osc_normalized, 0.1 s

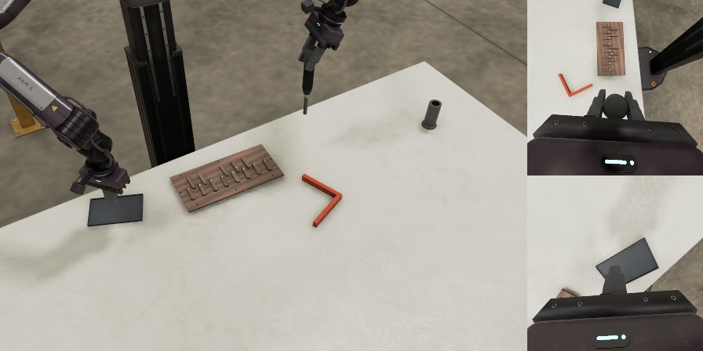R 390 -327 90, -1 1 -100, -76 -65 0, 0. L 402 255 329, -7 -44 -89, -99 16 0, 34. Base. Camera 1349 -429 1148, -59 34 -74, 50 86 0

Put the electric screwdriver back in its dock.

[0.000, -0.002, -0.001, 0.000, 0.000, 0.000, 1.00, 0.000, -0.003, 0.001, 0.000, 0.000, 0.000, 1.00, 0.000, 0.087, -0.001]
